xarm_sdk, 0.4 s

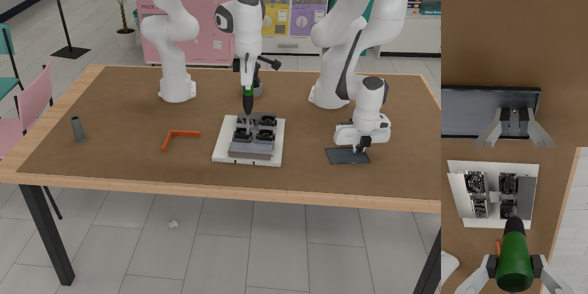R 483 18 299, 0 2 -100, 100 0 0, 37. L 452 438 19, 0 0 -100, -19 98 0, 10. Camera 1746 107 939, -80 -12 -59, -13 99 -3
right.set_servo_cartesian([482.6, 17.9, 299.4, -179.9, -1.1, 89.8])
right.set_gripper_position(391)
left.set_servo_cartesian([452.1, 438.1, 18.9, -180.0, 0.0, -169.2])
left.set_gripper_position(107)

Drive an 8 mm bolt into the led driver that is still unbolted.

right.set_servo_cartesian([482.7, 17.9, 299.5, -180.1, -1.0, 89.8])
right.set_gripper_position(0)
